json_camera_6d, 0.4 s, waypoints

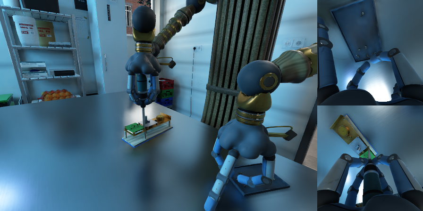R -63 -19 576, -5 95 30, -60 21 -77, 21, tips 0 -21 174, 21 -1 174, 1 20 175, -20 0 174. L 220 208 417, -1 95 32, 67 24 -70, 8, tips 0 14 163, 144 0 160, 0 -14 163, -146 0 157. Base. Camera 345, 1 -95 -32
{"right": {"position": [-0.063, -0.019, 0.576], "rotation": [0.801, 0.221, -0.557, -0.597, 0.215, -0.773], "gripper": 0.021, "thumb": [0.000, -0.021, 0.174], "index": [0.021, -0.001, 0.174], "middle": [0.001, 0.020, 0.175], "ring": [-0.020, 0.000, 0.174]}, "left": {"position": [0.220, 0.208, 0.417], "rotation": [0.744, -0.203, 0.636, 0.668, 0.241, -0.704], "gripper": 0.008, "thumb": [0.000, 0.014, 0.163], "index": [0.144, 0.000, 0.160], "middle": [0.000, -0.014, 0.163], "ring": [-0.146, 0.000, 0.157]}, "base": [0.000, 0.000, 0.000]}

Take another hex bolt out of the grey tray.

{"right": {"position": [-0.062, -0.013, 0.585], "rotation": [0.793, 0.230, -0.565, -0.608, 0.224, -0.762], "gripper": 0.006, "thumb": [0.002, 0.000, 0.160], "index": [-0.009, 0.001, 0.153], "middle": [0.000, -0.010, 0.154], "ring": [0.009, -0.002, 0.154]}, "left": {"position": [0.221, 0.209, 0.417], "rotation": [0.745, -0.203, 0.636, 0.668, 0.242, -0.704], "gripper": 0.008, "thumb": [0.000, 0.014, 0.163], "index": [0.147, 0.000, 0.157], "middle": [0.000, -0.013, 0.163], "ring": [-0.146, 0.000, 0.157]}, "base": [0.000, 0.000, 0.000]}
